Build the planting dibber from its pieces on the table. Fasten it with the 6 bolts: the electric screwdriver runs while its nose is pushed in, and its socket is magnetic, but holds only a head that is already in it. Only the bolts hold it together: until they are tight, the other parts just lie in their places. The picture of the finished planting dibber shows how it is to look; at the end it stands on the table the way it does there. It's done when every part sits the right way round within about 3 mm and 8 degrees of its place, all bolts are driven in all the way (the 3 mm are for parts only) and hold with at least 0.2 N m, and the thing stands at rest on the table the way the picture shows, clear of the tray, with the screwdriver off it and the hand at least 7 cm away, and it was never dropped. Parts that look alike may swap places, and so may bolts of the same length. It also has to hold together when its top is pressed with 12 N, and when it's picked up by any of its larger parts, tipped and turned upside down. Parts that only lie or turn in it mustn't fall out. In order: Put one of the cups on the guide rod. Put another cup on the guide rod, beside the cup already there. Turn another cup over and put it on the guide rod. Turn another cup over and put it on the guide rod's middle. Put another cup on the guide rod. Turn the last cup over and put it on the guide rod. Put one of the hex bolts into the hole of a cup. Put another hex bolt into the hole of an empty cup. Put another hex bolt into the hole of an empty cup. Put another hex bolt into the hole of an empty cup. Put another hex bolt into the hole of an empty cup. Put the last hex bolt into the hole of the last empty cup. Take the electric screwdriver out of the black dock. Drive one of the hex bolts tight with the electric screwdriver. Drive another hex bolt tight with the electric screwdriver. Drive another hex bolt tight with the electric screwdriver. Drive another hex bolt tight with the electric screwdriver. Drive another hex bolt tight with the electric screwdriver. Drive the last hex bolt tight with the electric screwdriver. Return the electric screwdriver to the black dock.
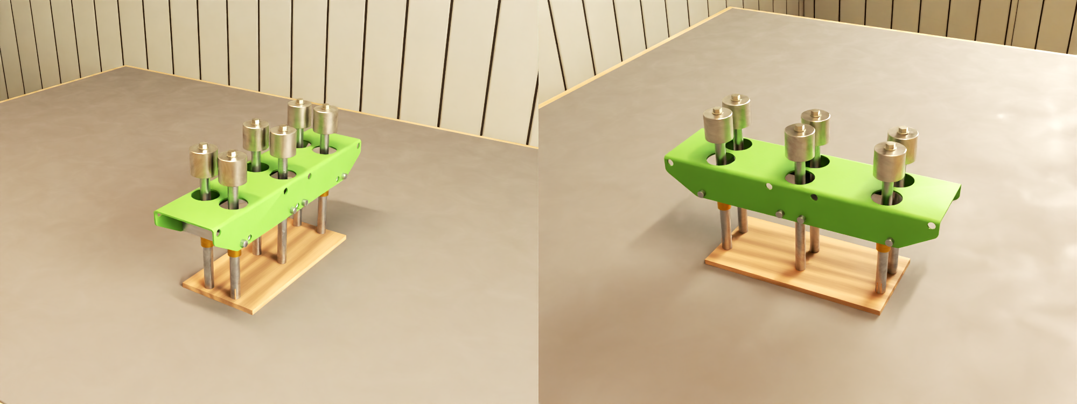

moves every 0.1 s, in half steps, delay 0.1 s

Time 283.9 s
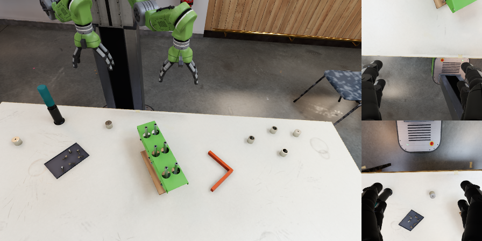C548 R414645454499600500600501499126t518426647i518574647m482574647r482426647e367611508 L505646439500600500400500502126t518574647i518426647m482426647r482574647e468608500

R498500502 L498498502
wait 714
Rt500502500i500499500m500499500r500501500 Lt500498500i500502500m500502500r500498500
R498500494t500507500i500493500m500493500r500507500 L492504499t500493500i500507500m500507500r500493500
R497504484t500512500i500488500m500488500r500512500 L481508492t500488500i500512500m500512500r500488500
R484506471t500511500i500489500m500489500r500511500 L462516481t500489500i500511500m500511500r500489500e494520497
R467504461t500509499i500490499m500490499r500510499 L448524472t500491500i500511500m500511500r500489500
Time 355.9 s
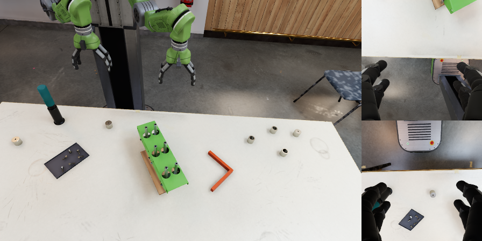C548 R414646451499600500600501499112t518436647i518564647m482564647r482436647e367611507 L503647437500600500400500502113t518564647i518436647m482436647r482564647e467608500

R446502450t500506500i500489500m500489500r500511500 L435532461t500494500i500511500m500511500r500489500
R431500442t500504500i500489500m500489500r500511500 L428534450t500496500i500511500m500511500r500489500
R423502438t500505500i500488500m500488500r500512500 L419540447t500495500i500511500m500511500r500489500
R421500438t500507500i500489500m500489500r500511500 L411540447t500493500i500511500m500511500r500489500
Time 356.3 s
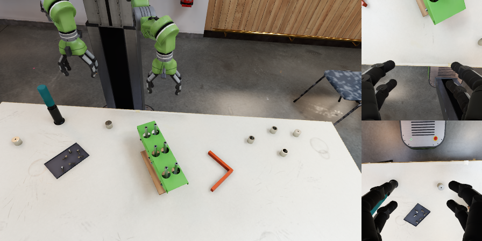C548 R402647440499600501600501499092t518444647i518551647m482551647r482449647e367611504 L489655428500600500400500502092t518556647i518449647m482449647r482551647e465613498

R421498440t500508500i500489500m500489500r500511500 L410540453t500492500i500511500m500511500r500489500
R419496443t500509500i500488500m500488500r500512500 L408540461t500491500i500512500m500512500r500488500
R419496443498500500500t500509500i500488500m500488500r500512500 L409542467t500491500i500512500m500512500r500488500
R419496443t500509500i500489500m500489500r500511500 L407544474t500491500i500511500m500511500r500489500
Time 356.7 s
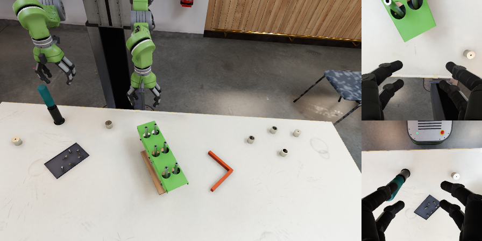C548 R385647426500600501600500499068t518454647i518538647m482538647r482462647e366609498 L469664418501600501400501502069t518546647i518462647m482462647r482538647e462615493

R421496440t500508500i500495500m500495500r500505500 L404548480t500492500i500505500m500505500r500495500e479522486
R423494442t500511500i500496500m500496500r500504500 L402550484t500489500i500504500m500504500r500496500
R423492442t500502500i500495499m500495499r500505499 L401550490t500498499i500504499m500504499r500496499
R421490440t500510498i500482495m500482495r500518495 L403550496t500490497i500518495m500518495r500482495
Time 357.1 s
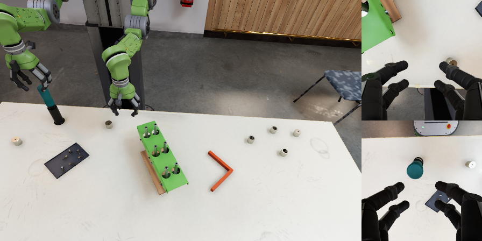C548 R368646414500600501600500499049t518466647i518530647m482530647r482470647e363608488 L449674413501600500400501502049t518535647i518470647m482470647r482530647e458619489

R423490442t500520494i500469489m500469489r500531489 L410558505t500480494i500531489m500531489r500469489
R423490446t500525492i500469487m500469487r500531487 L419562513t500475493i500533486m500533486r500467486
R432490453t500497502i500514504m500514504r500486504 L435560515t500503502i500486504m500486504r500514504
R445492460 L453554514
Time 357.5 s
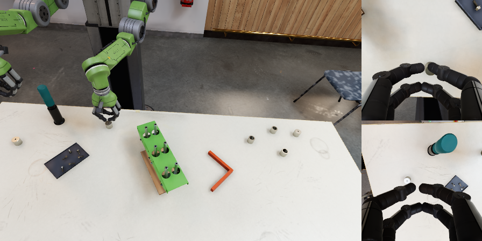C548 R351644401500600501600500499000t518486641i518501637m482506639r482494639e358604476 L430687414501600500400501502000t518514641i518500636m482494639r482506639e453622488

R461494471 L475544510t500514505
R476496482m500510502r500490502 L493534507
R489498491 L502518504
L502508504
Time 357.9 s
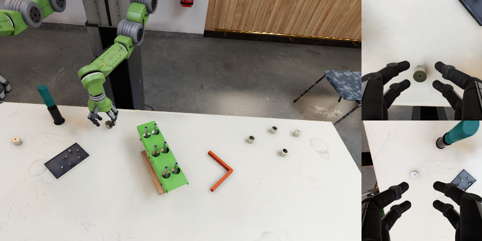C548 R343644395500600501600500499041t518471647i518528646m482528647r482472647e354602469 L426696416501600500400501502041t518529647i518472647m482472647r482528647e451625488

Ri500501500
hold
R500498502500500500500
hold
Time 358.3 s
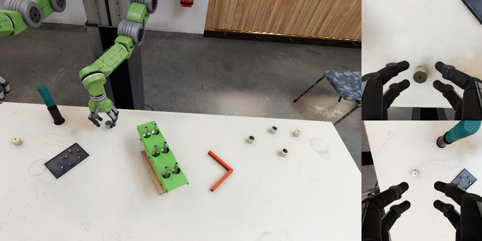C548 R343644395499600500600501499042t518471647i518529647m482529647r482471647e354602469 L426696416500600500400500502042t518529647i518471647m482471647r482529647e451625488

hold
L502498502
hold
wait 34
L500502502
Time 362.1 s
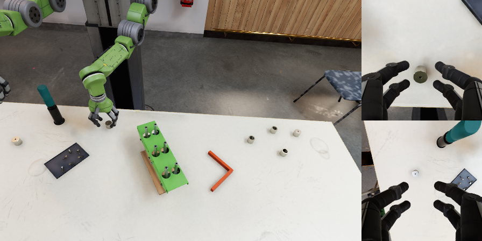C548 R343644395500600500600500499042t518471647i518529647m482529647r482471647e354602468 L426696416500600500400500502042t518529647i518471647m482471647r482529647e451625488

L502508502
L502518504
L502526504
L502526502
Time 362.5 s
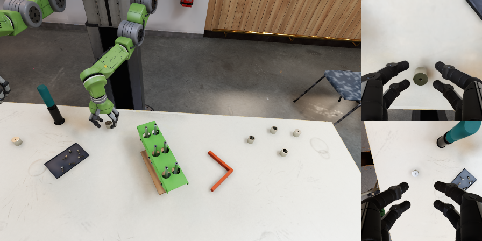C548 R343644395500600500600500499042t518471647i518529647m482529647r482471647e354602468 L426699416500600500400500502042t518529647i518471647m482471647r482529647e451626488

L500518500
L500512500t500494500i500506500m500506500r500494500
L500506502t500489500i500511500m500511500r500489500
Lt500488500i500512500m500512500r500488500
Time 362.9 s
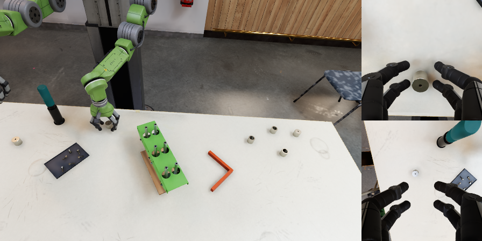C548 R343644395500600500600500499042t518471647i518529647m482529647r482471647e354602468 L426703416500600500400500502037t518526647i518474647m482474647r482526647e451627488

L502500504t500497500i500502500m500502500r500498500
Lt500498498i500504497m500506497r500495497
Lt500494496i500512494m500515493r500486493
Lt500486493i500521490m500524489r500476489
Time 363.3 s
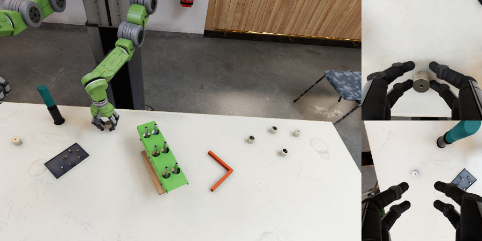C548 R343644395500600500600500499042t518471647i518529647m482529647r482471647e354602469 L426703416500600500400500502021t518518646i518482645m482479646r482521646e451627488

Lt500488495m500524490
Lt500493497i500510496
Lt500498499i500504499
hold
hold
Lt500497499
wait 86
R500500504 L500496502
R500510504 L502486502
